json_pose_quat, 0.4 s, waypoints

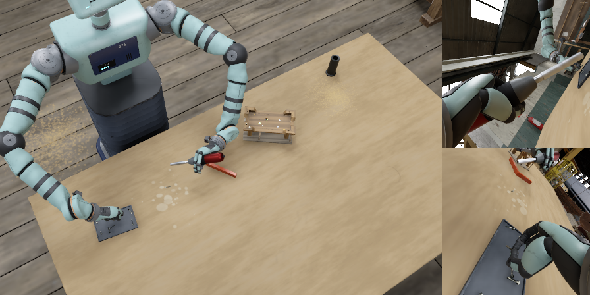R 560 -269 23, 0 -1 -100, 34 94 0, 0, tips 15 34 90, 16 45 91, 5 38 53. L 588 71 121, 55 -69 -48, -1 56 -83, 0, tips 12 -35 102, 17 -40 103, 4 -35 101. Base. Camera 1260 -231 1492, -44 27 -86, 51 86 0
{"right": {"position": [0.560, -0.269, 0.023], "rotation": [0.003, 0.170, 0.985, -0.003], "gripper": 0.000, "thumb": [0.015, 0.034, 0.090], "index": [0.016, 0.045, 0.091], "middle": [0.005, 0.038, 0.053]}, "left": {"position": [0.588, 0.071, 0.121], "rotation": [0.250, -0.136, 0.848, -0.446], "gripper": 0.000, "thumb": [0.012, -0.035, 0.102], "index": [0.017, -0.040, 0.103], "middle": [0.004, -0.035, 0.101]}, "base": [0.000, 0.000, 0.000]}

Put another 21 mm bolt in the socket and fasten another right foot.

{"right": {"position": [0.552, -0.257, 0.029], "rotation": [0.004, 0.164, 0.986, -0.002], "thumb": [0.016, 0.039, 0.087], "index": [0.017, 0.040, 0.089]}, "left": {"rotation": [0.253, -0.131, 0.848, -0.446], "thumb": [0.014, -0.055, 0.092], "index": [0.015, -0.018, 0.089], "middle": [0.004, -0.032, 0.099]}, "base": [0.000, -0.001, 0.000]}
